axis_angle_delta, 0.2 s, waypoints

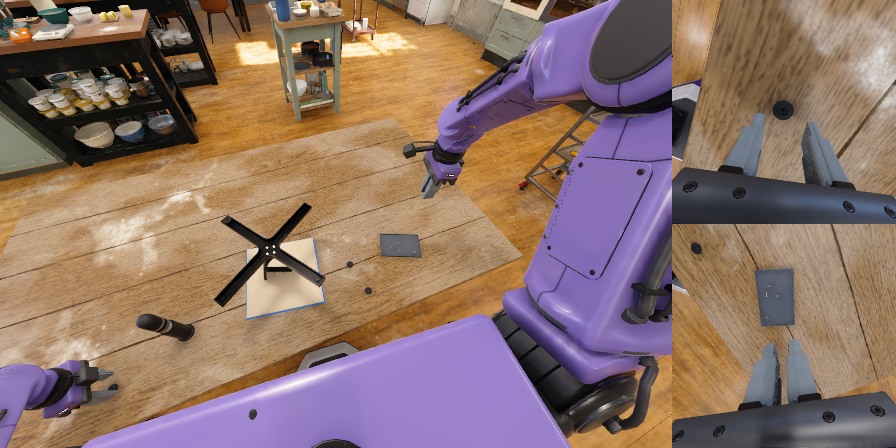R 461 -380 282, 1 0 -100, 98 -17 1, 13. L 255 558 40, 0 0 -100, 94 34 0, 41. Base. Camera 119 -19 751, 54 -15 -83, -27 -96 0

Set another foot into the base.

right position: 0.0 0.0 0.0
left position: -0.6 0.8 -1.3
base: 0.0 0.0 0.0
